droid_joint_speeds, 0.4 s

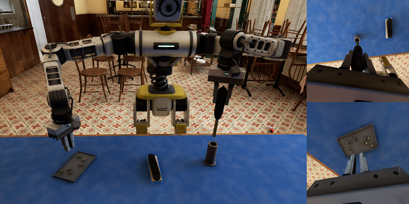R joints 72 72 -92 96 -98 71 -37, 408 -398 91, 0 0 -100, 89 -46 0, 13. L joints 94 45 -81 109 97 -100 -137, 413 173 294, 0 0 -100, -36 -93 0, 31. Torso joints 437. Base. Camera 1024 -98 588, -90 4 -44, 4 100 2

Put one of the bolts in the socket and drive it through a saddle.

[-0.19, -0.11, -0.10, 0.04, -0.17, -0.23, -0.73, 0.91, 0.02, -0.36, 0.07, 0.02, 0.06, -0.05, -0.41, 1.00, 0.000, 0.000, 0.000, 0.000]
